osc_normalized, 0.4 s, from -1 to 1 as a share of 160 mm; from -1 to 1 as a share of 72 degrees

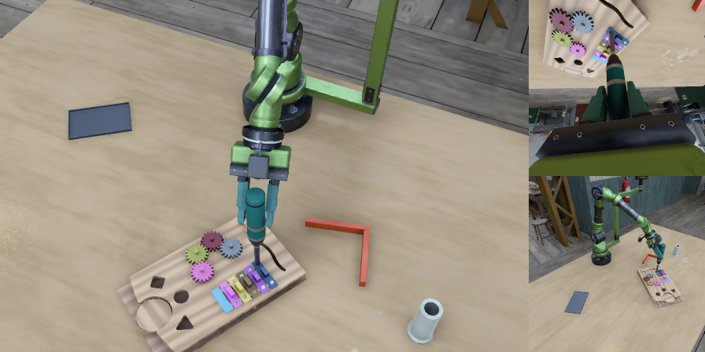R 435 150 195, 57 17 -81, -30 95 -2, 36. Camera 936 397 993, -57 -26 -78, -42 91 0

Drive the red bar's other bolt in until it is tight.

[-0.017, -0.003, 0.004, 0.000, 0.000, 0.000, 1.00]
